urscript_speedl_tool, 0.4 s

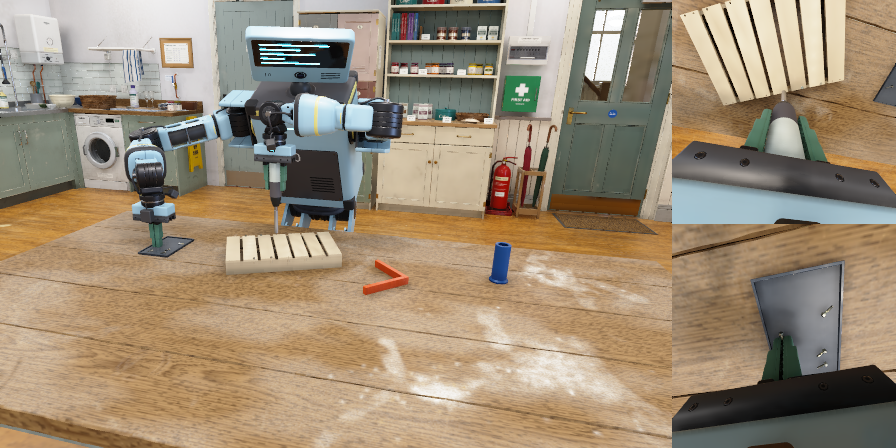R -529 476 1261, 0 100 0, 98 0 -18, 2. L -172 299 1284, -1 100 0, -97 -1 23, 35. Base. Camera 491, 1 31 95, 100 -2 0

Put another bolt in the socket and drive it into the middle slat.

speedl(in_tool([0.000, 0.000, 0.000, 0.00, 0.00, 0.00]), a=5) # right
rq_move(255) # right
speedl(in_tool([0.009, 0.009, 0.000, 0.00, 0.00, 0.00]), a=5) # left
rq_move(196) # left
set_base([0.000, 0.000, 0.000])
